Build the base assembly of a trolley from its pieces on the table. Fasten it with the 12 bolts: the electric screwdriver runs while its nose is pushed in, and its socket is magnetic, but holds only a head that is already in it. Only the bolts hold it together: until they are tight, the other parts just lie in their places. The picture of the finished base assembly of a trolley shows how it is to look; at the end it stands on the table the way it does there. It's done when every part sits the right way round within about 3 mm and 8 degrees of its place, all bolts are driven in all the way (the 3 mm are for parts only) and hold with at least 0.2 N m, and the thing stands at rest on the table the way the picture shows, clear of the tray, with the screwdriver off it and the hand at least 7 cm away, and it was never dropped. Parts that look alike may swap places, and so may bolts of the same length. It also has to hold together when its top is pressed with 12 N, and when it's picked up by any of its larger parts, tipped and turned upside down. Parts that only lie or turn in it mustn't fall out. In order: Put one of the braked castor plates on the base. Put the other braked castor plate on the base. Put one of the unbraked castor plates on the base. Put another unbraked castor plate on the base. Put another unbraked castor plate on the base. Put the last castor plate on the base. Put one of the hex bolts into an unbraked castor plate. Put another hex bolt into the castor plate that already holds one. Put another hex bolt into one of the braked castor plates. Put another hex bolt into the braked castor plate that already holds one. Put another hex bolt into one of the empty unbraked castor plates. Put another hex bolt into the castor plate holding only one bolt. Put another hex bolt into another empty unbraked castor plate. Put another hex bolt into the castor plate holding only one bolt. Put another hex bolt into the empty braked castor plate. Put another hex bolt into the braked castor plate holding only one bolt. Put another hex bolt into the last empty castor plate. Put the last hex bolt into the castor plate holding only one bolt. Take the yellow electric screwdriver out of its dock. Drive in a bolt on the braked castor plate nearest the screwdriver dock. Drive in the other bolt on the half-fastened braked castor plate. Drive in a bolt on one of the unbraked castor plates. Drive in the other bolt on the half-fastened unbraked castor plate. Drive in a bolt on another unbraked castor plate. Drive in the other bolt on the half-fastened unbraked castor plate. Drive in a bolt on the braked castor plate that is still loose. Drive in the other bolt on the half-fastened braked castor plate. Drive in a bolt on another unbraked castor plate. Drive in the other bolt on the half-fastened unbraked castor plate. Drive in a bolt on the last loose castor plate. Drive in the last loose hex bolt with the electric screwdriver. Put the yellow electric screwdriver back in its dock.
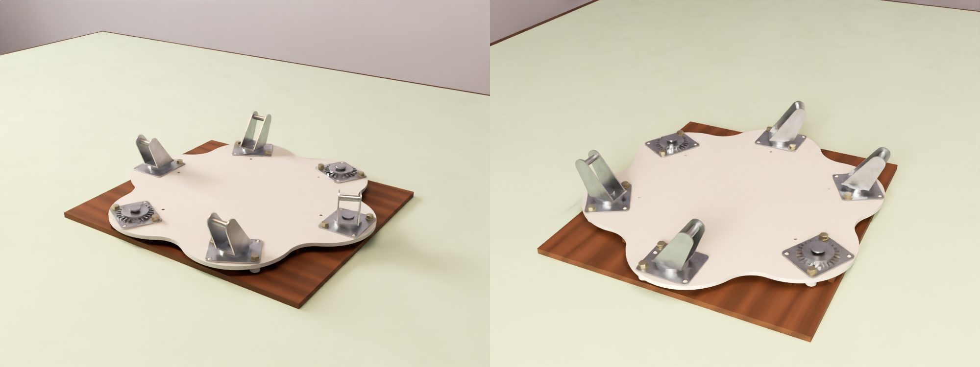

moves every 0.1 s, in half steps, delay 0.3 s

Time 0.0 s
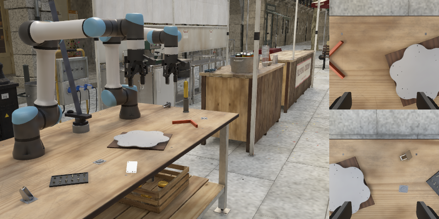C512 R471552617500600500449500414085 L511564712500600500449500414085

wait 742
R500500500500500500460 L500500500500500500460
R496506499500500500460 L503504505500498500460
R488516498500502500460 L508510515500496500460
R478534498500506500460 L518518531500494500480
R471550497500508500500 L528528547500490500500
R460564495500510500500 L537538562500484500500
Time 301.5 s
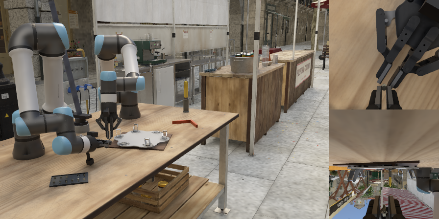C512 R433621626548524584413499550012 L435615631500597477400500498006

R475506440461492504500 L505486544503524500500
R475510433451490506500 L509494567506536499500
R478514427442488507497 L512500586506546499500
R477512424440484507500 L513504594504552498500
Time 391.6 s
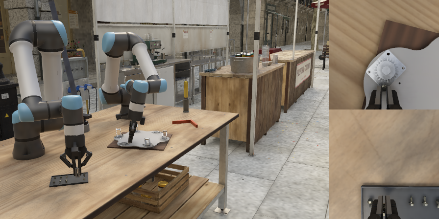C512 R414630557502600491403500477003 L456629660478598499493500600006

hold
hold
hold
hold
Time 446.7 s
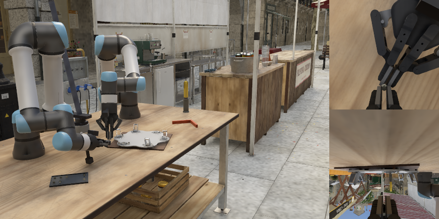C512 R433622626548530582414500551003 L435616631499598478400500504006

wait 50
R502500501500500500514
R502500501500500500506
R500500500
hold
hold
hold
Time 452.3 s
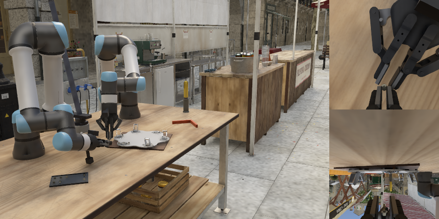C512 R433622626548530582414499551011 L435616631499597478400500504006

hold
R500498497 L500498500
R495496493
R488494480496498499500 L503494503500498500500
R481494463490498499500 L507490504500496500500
R472496446479496501500 L518486510502488501500
R465502432465494502500 L530488520503474500500
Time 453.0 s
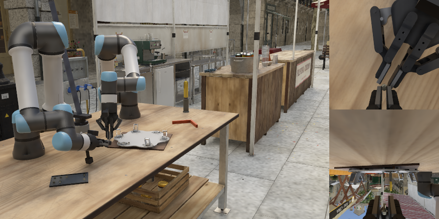C512 R433621625548530582414499551012 L435615631499597478400500504006

R464506421453490503500 L546492536503458500500
R464510412444486505497 L560502550504444501500
R459510406440484507500 L569508558504436501500
R454508405438482508500 L577512561503432500500
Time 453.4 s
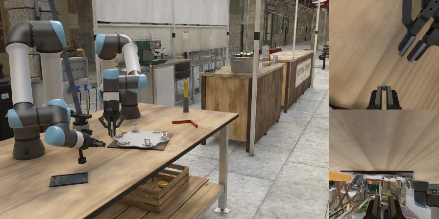C512 R427621614546543578413507548012 L439613634501598478400500493006

R455508408440480510500 L578512560501434498500
R456510406441478511500 L579514558500434497500
R456508406443478515500 L567518548500444497500
R452504405443476518500 L553526536500456497500
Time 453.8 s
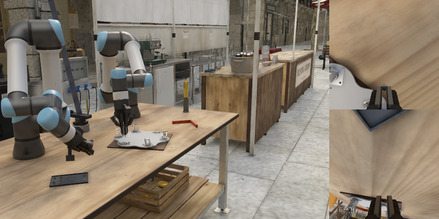C512 R417623594536574557407520532008 L453614645509598483414499449006

R452506405445474519500 L536532525500470497500
R451510402446474521500 L518536515500484497500
R458514416454478521500 L508530506501494498500
R470518433463482519500 L503522503
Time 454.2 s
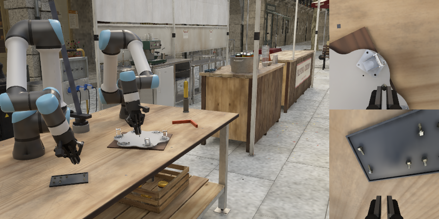C512 R407624574520594527402519507008 L468618656517598488442499418006

R483520458476488514500 L502512501
R494516479486494507500 L500504500
R496510492
hold
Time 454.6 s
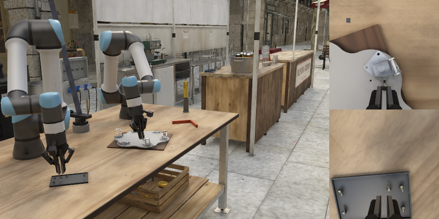C512 R397627556504600497401504486008 L471625658518598489449500414006

R500502500
hold
hold
hold
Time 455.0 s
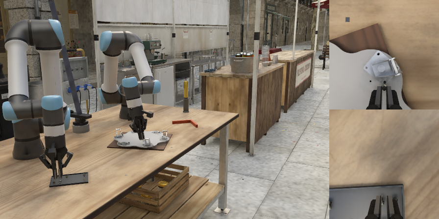C512 R396629553501600492401500484008 L471625658518598489449500414006

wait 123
R501502498 L500504500
R504506498500498500500 L500508500
R504512498 L500512500
R501516498 L501512498
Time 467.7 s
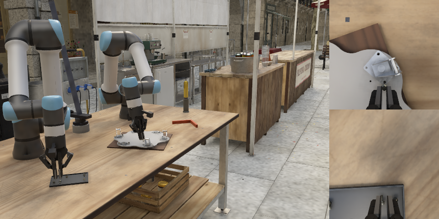C512 R396629553501600492401500484008 L471625658518598489449500414006

R501516498 L501512498
R503514497500498500500 L500508500
R501512498 L500506500
R500510503 L498504499
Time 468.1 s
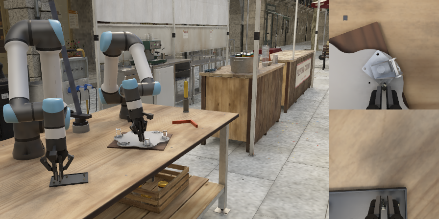C512 R397632553501600492402500483008 L471628658518598489449500414006

R501506506 L498504499
R501502506 L500502500
R499500504
R500500503
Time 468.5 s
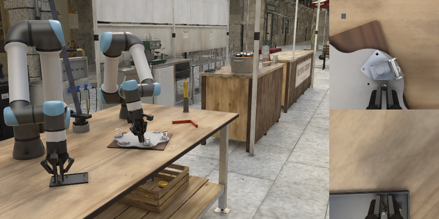C512 R397635553501600492402499482008 L471629657518598489449500414006

L500500500
R500502500
hold
hold
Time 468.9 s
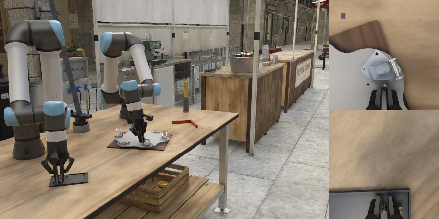C512 R397635554501600492402500482008 L471629658518598489449500414006

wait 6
R500502500
hold
R500502500
hold
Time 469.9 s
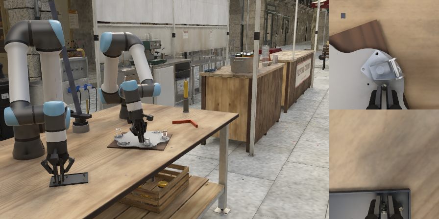C512 R397635554501600492402500482008 L471629658518598489449500414006

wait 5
R500500500500500500492
hold
hold
hold
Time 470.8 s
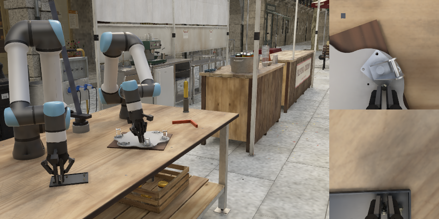C512 R397635554501600492402500482008 L471629658518598489449500414006

hold
hold
hold
R500496500
R500490500
